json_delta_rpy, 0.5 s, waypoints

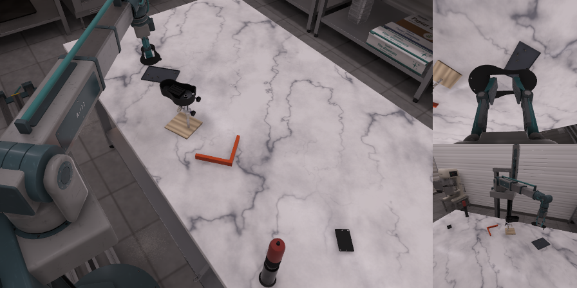R 569 549 179, 9 1 -100, 34 94 4, 33. Base. Camera 136 -548 972, 37 54 -76, 82 -57 0

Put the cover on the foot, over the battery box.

{"arm": {"position": {"x": -12.0, "y": -129.6, "z": 46.0}, "rotation": {"roll": -1.6, "pitch": 3.0, "yaw": 22.0}}, "base": {"forward": 0.0, "left": 0.6, "turn_left": 0.0}}
